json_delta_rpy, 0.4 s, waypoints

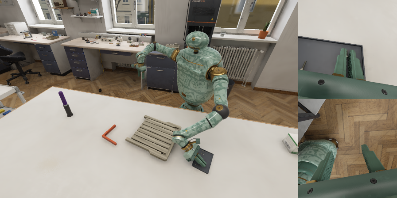R 412 -391 151, 0 0 -100, 17 -98 0, 58. L 473 572 18, -36 77 -53, 91 42 0, 6. Base. Camera 977 821 823, -39 -71 -58, -88 47 0

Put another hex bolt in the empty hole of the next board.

{"right": {"position": {"x": 0.0, "y": 0.2, "z": 0.1}}, "left": {"position": {"x": 1.9, "y": -8.8, "z": 24.4}, "rotation": {"roll": -3.1, "pitch": -1.4, "yaw": 0.0}, "grip": 0.00}}
